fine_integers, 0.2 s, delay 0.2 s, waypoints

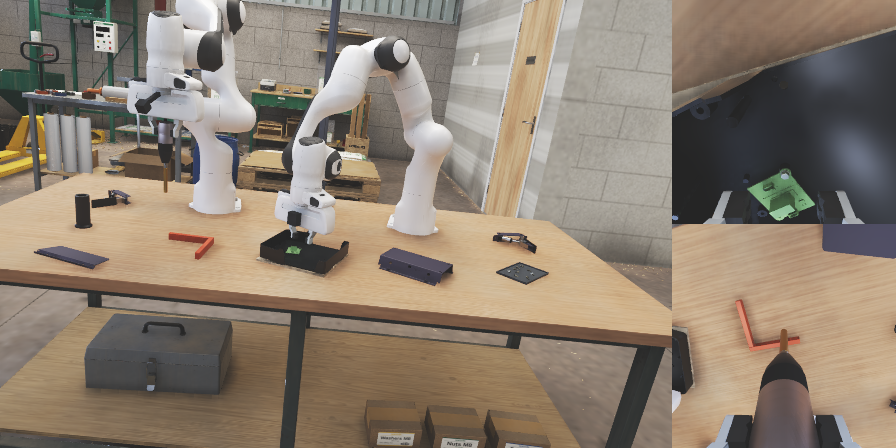R 499 -390 329, 0 0 -100, -24 -97 0, 37. L 418 -21 53, 0 0 -100, 60 80 0, 40. Camera 1781 46 527, -95 2 -30, -1 99 10
49929,-38997,32933,31176,-3738,34,3710,41822,-2109,5255,9831,29786,-39,3994

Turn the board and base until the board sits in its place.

49929,-39003,33037,31177,-3696,79,2713,42416,-2506,6091,13675,28238,-25,5836
